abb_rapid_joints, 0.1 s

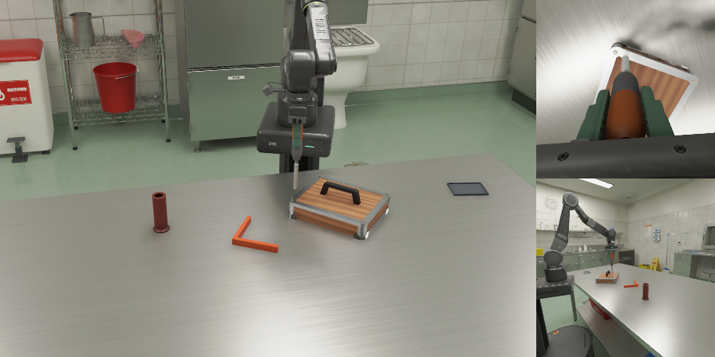R joints -14 29 92 0 60 101, 511 44 245, 0 1 -100, -100 -5 0, 30. Torso joints 474. Base. Camera 2184 189 1005, -88 -12 -47, -14 99 1
MoveAbsJ [-13.7,28.7,91.7,0.2,59.6,100.8], vmax, fine, tool0;
g_MoveTo 30.0;
Set_torso [473.9];
Set_base [0.0,0.0,0.0];

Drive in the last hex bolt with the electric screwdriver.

MoveAbsJ [-12.6,30.8,89.3,0.0,59.7,99.8], vmax, fine, tool0;
g_MoveTo 0.1;
Set_base [-0.1,0.1,0.0];
